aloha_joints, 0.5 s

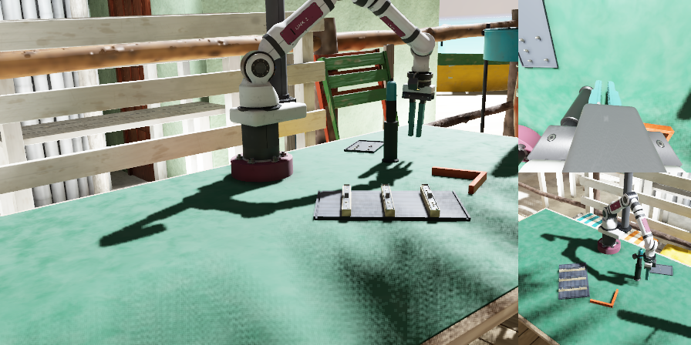R joints -63 45 87 -10 58 -66, 188 412 75, -8 0 -100, 93 35 -7, 11. Camera 1165 -851 396, -78 56 -26, 60 80 -5
[-1.108, 0.778, 1.526, -0.174, 1.012, -1.150, 0.14]

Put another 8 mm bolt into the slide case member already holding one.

[-1.308, 0.788, 1.585, -0.127, 0.956, -1.948, 0.14]
